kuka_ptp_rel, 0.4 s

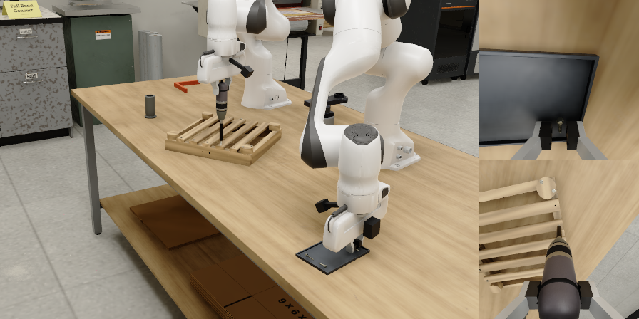R joints 31 24 18 101 -8 55 -62, 508 114 236, 0 1 -100, 91 41 0, 35. L joints -20 41 -20 113 18 35 52, 505 739 19, -10 -2 -99, -97 -23 10, 13. Camera 1286 1488 658, -49 -79 -38, -86 52 3

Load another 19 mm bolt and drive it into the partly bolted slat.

R: GRIP(0.0)
L: PTP_REL {A1 -3.29, A2 -1.44, A3 3.05, A4 2.92, A5 3.87, A6 -6.37, A7 -4.40}
